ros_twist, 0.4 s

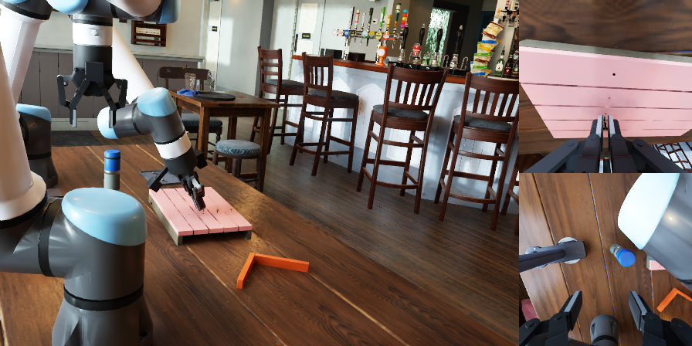R 126 -60 1044, 0 0 -100, 98 -17 0, 64. L 385 -47 835, 45 6 -89, 0 100 6, 6. Camera -118 -1096 1239, 52 81 -27, 85 -52 10

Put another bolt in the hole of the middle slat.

right_twist: {linear: {x: 0.000, y: 0.000, z: 0.000}, angular: {x: 0.00, y: 0.00, z: 0.00}}
right_gripper: {position: 0.064}
left_twist: {linear: {x: 0.004, y: 0.008, z: -0.011}, angular: {x: 0.00, y: -0.02, z: 0.00}}
left_gripper: {position: 0.000}
